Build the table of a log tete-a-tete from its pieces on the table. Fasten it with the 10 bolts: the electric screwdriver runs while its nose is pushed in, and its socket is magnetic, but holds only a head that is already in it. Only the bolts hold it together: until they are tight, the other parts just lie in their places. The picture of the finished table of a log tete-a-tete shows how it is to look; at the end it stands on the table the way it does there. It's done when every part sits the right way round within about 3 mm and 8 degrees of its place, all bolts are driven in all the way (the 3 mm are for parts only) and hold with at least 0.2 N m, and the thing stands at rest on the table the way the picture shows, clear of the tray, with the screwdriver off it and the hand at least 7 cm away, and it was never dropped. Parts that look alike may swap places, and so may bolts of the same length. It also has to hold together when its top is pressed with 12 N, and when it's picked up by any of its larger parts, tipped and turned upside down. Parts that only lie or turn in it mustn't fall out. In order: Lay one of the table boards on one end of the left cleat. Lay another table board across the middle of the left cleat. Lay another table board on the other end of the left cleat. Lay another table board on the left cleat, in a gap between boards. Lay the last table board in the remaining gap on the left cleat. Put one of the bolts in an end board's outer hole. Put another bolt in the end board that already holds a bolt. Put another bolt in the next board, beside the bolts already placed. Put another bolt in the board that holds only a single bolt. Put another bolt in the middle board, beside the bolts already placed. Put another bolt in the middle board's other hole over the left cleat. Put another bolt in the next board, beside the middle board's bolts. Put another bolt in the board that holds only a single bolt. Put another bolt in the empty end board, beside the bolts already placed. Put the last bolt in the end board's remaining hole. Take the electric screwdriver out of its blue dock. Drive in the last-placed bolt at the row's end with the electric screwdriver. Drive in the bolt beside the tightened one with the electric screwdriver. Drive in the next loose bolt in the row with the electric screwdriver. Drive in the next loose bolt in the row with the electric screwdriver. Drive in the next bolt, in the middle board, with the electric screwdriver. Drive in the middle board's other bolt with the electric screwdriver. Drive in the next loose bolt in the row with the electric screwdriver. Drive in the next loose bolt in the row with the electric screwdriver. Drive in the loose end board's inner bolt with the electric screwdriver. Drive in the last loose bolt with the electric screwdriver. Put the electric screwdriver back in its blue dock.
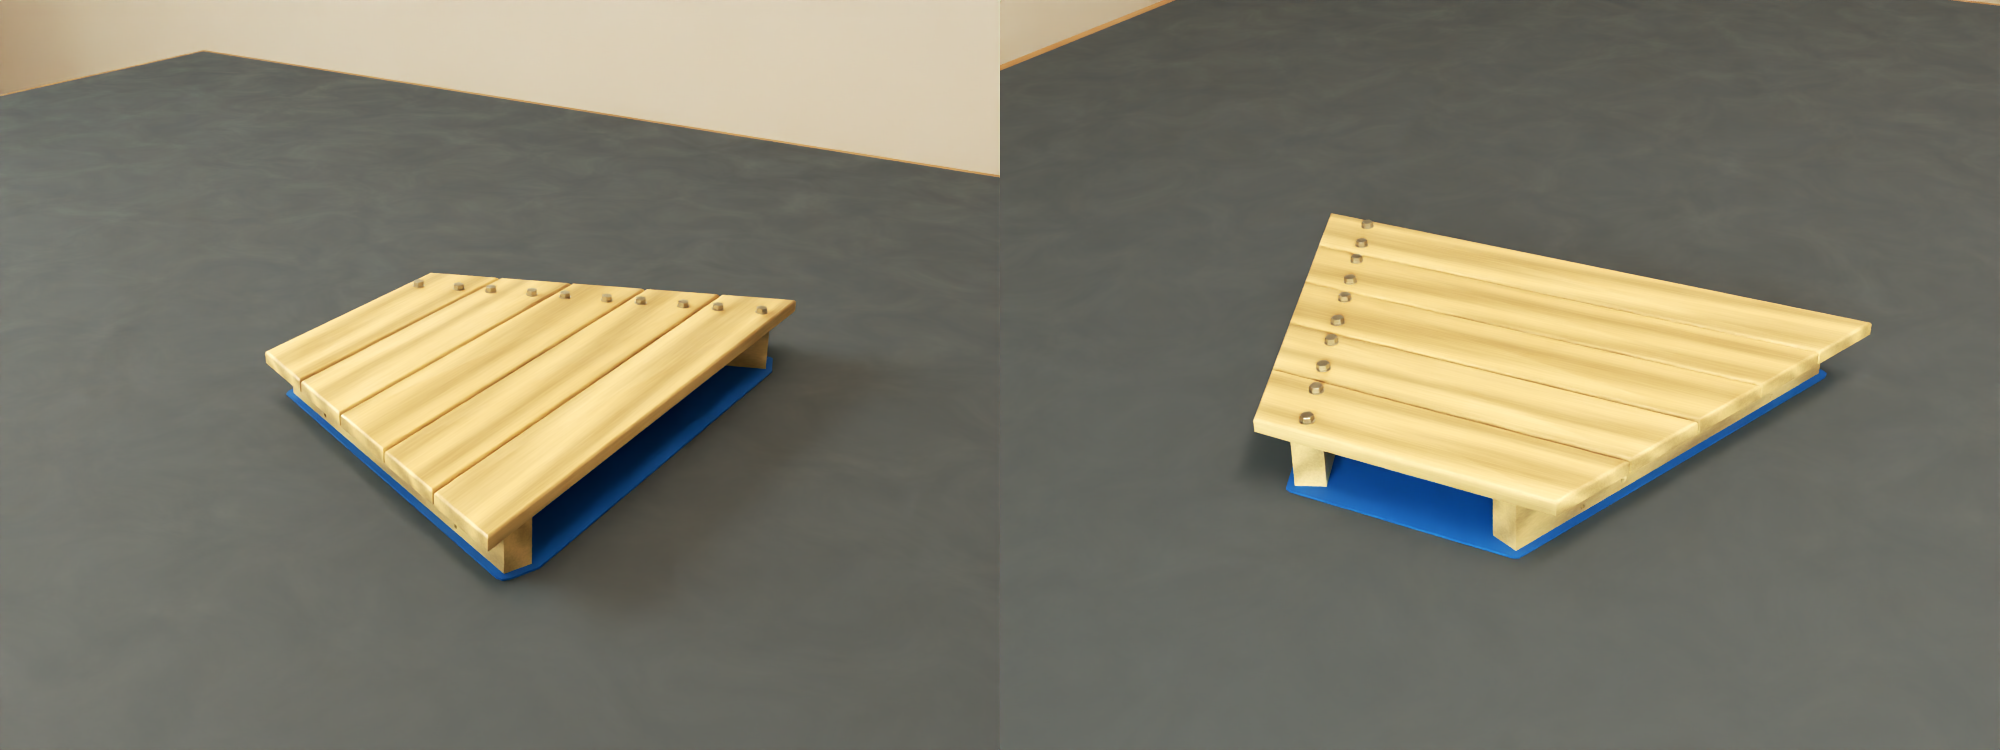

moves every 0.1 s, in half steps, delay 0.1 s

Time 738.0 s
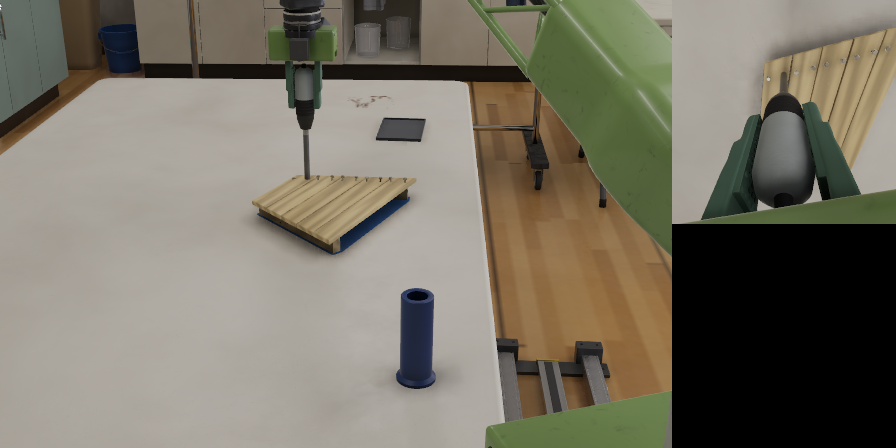C524 R481617642500600499599500487032e526515544

hold
hold
hold
hold
hold
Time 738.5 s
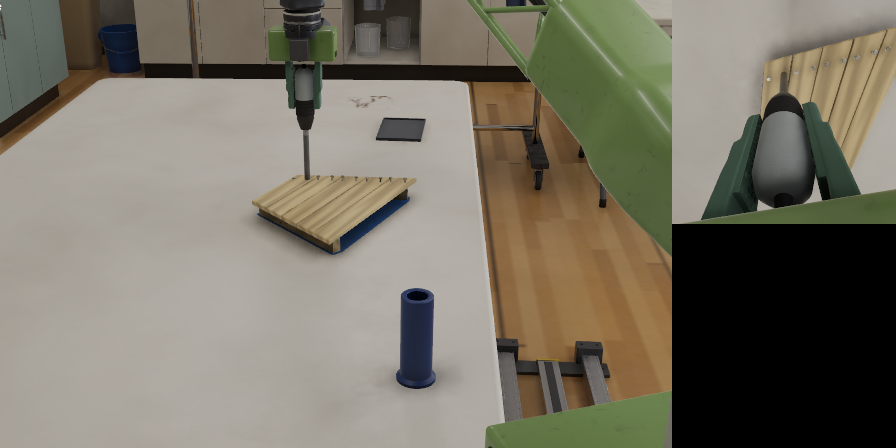C524 R481617642500600499599500487032e526515544

hold
hold
hold
hold
hold
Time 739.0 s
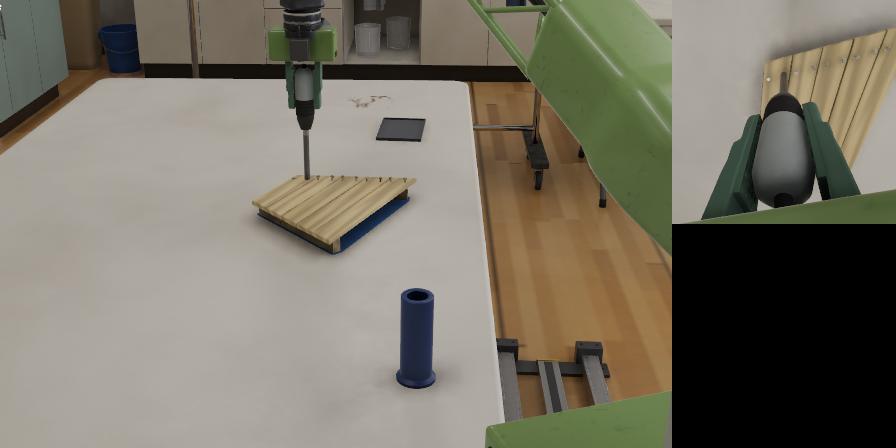C524 R481617642500600498599500487032e526515544

hold
R500502500
R500486502
R504474501
R510470498
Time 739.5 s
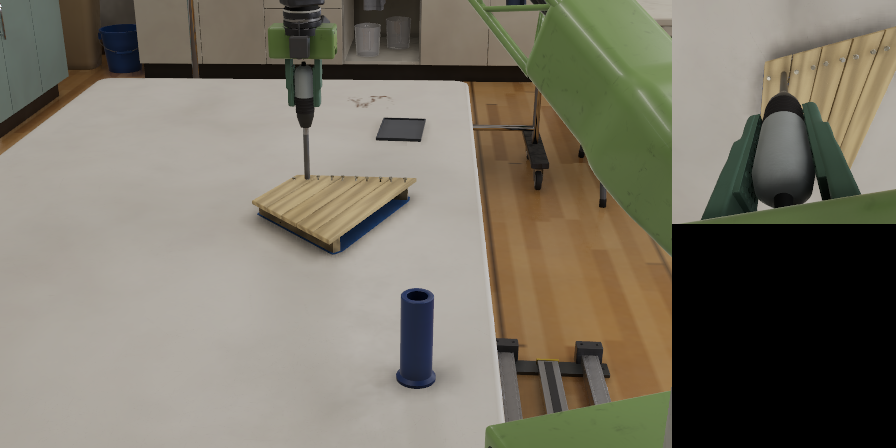C524 R481615642500600499599499486032e527514544

R509474496
hold
hold
hold
hold
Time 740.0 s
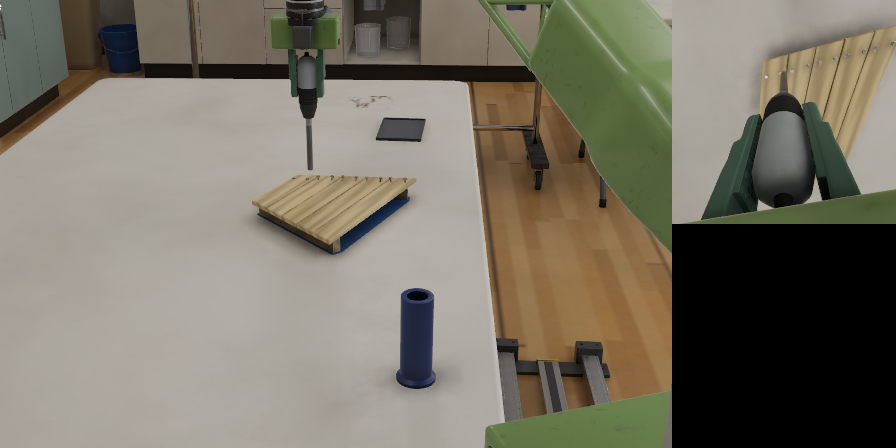C524 R483612642500600499599500486032e528511543

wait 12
R502498500
R510500498
R520500497
R520504497
R512506498
